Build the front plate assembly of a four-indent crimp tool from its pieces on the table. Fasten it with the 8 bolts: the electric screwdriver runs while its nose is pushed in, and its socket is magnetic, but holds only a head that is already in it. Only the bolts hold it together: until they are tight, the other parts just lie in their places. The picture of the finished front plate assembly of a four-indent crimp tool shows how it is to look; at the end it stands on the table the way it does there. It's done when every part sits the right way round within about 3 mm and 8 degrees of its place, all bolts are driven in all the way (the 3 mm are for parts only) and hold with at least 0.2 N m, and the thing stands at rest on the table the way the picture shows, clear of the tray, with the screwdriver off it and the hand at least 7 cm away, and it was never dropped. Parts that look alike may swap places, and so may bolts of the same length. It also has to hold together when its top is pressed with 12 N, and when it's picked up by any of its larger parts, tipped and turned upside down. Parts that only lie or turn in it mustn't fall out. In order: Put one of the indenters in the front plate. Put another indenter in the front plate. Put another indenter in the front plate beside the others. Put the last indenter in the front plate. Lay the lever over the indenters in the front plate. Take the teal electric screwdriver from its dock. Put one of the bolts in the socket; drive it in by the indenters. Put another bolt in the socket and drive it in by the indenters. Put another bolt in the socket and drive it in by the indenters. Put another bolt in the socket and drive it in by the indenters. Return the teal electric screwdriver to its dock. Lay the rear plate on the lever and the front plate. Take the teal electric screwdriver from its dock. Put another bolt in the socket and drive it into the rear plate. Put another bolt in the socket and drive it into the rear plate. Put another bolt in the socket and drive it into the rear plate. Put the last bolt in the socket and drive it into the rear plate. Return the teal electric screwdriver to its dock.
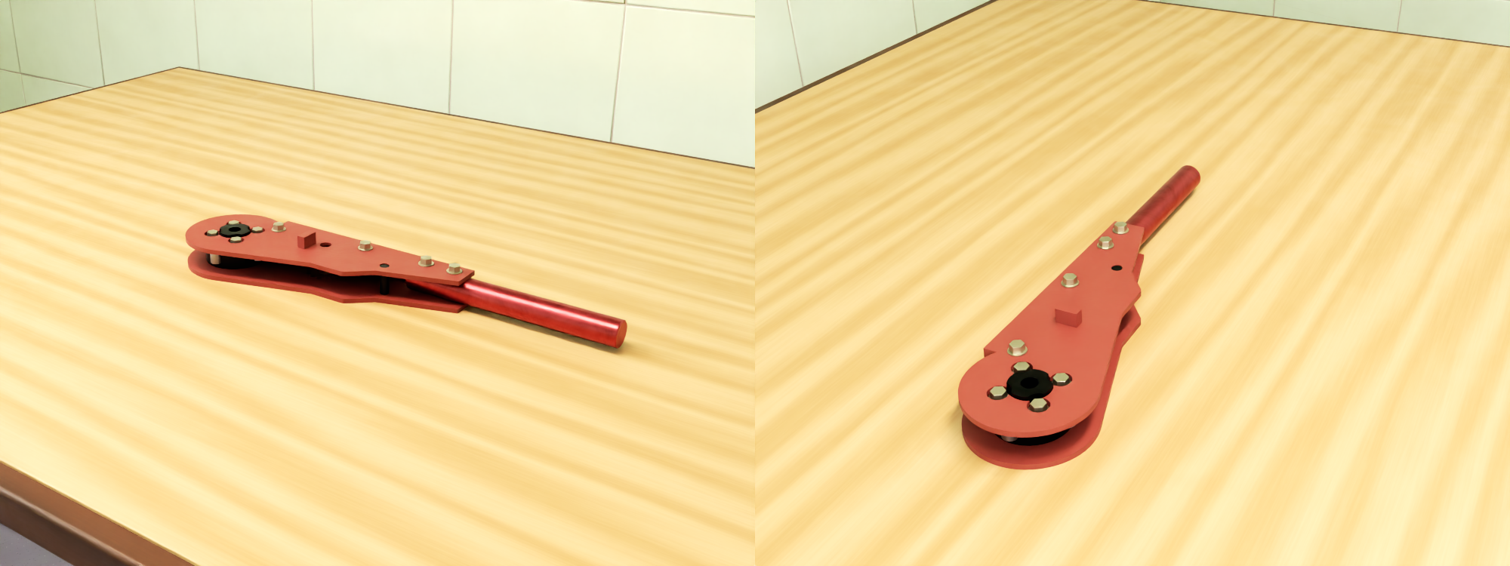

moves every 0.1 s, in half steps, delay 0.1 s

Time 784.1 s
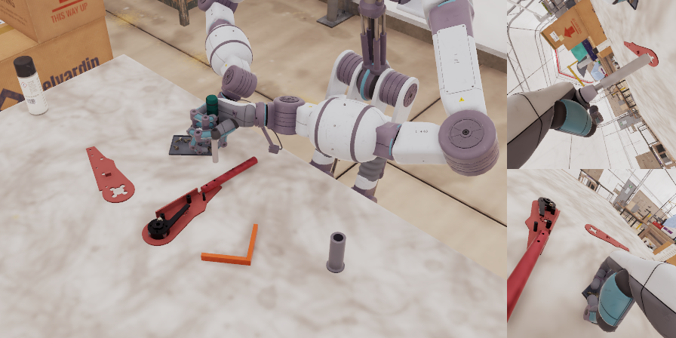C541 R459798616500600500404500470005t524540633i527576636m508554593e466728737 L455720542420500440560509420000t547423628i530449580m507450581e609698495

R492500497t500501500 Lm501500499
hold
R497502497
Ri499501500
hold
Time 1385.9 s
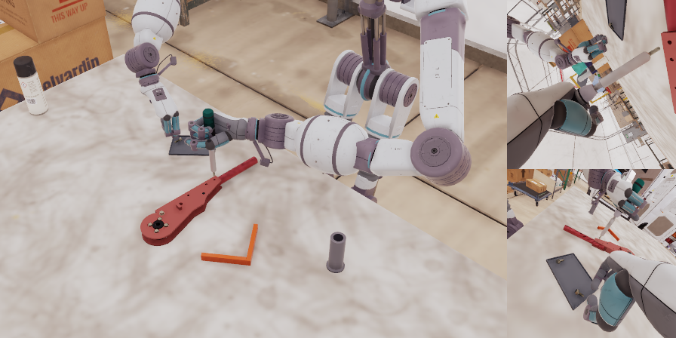C541 R427789628501600500543500410005t524540633i527576635m509555593e442684745 L449744562414498448551505414000t547423628i530448580m507450580e601717505

hold
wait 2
Li500493494
hold
hold
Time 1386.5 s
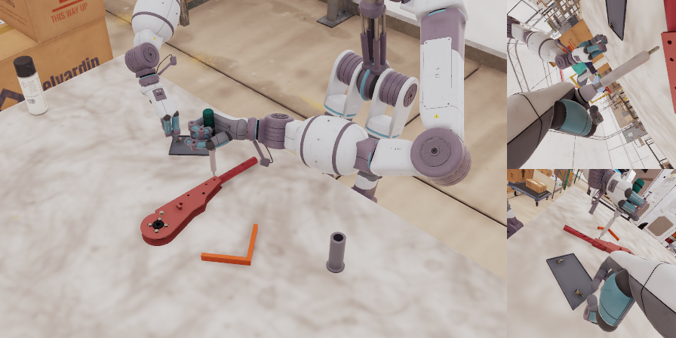C541 R427789628501600500543500410005t524540633i527576635m509555593e442684745 L449744562414498448551505414000t547423628i530448580m508450580e601717505

hold
hold
Lm499499499
hold
hold
hold
hold
hold
Lm501500499
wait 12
Li502493494m499500499
hold
hold
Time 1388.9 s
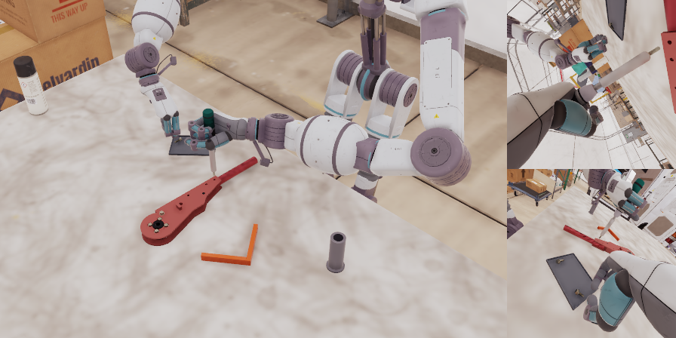C541 R427789628501600500543500410005t524540633i527576635m509555593e442684745 L449744562414498448551505414000t547423628i530448580m507450580e601717505

hold
hold
Li500493494
Lm501499499
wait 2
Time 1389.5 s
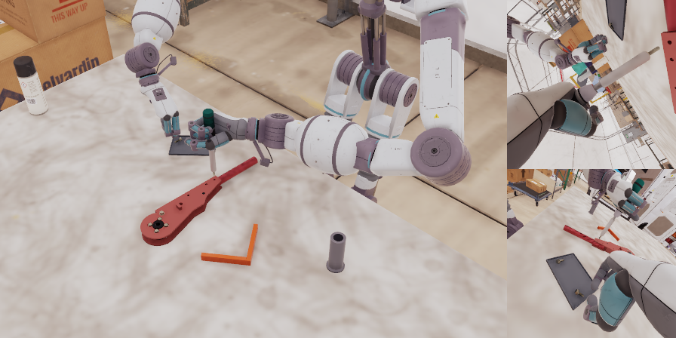C541 R427789628501600500543500410005t524540633i527576635m509555593e442684745 L449744562414498448551505414000t547423628i530448580m508450580e601717505

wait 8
Lm499499500
hold
hold
Lm500500499
hold
hold
hold
